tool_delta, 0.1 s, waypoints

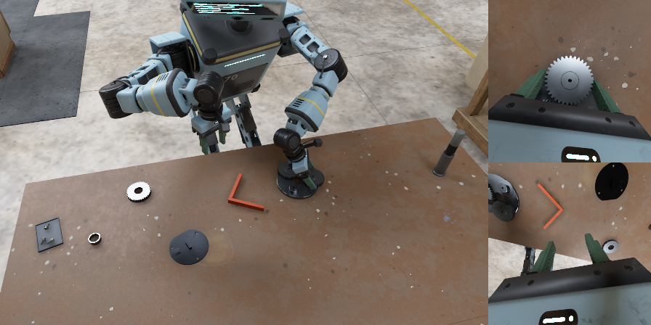R -99 794 822, 0 100 0, -74 0 -68, 57. L 243 1047 913, 50 86 -4, -7 0 -100, 87. Base. Camera 1078, -1 73 69, 100 1 0

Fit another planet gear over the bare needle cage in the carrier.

R500499500501500500500 L499501502500499500514 B500500500
